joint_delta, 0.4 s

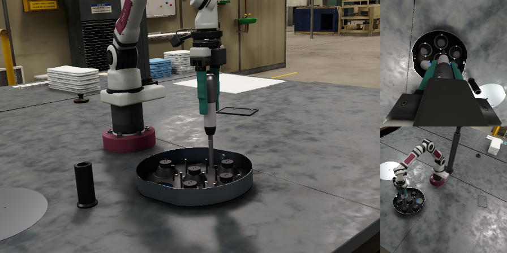R joints 8 33 79 -23 79 -42, 459 -69 206, 2 -1 -100, 21 -98 2, 35. Camera 1169 -741 435, -73 63 -27, 66 75 -5

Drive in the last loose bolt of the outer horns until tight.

R558615301457620395465
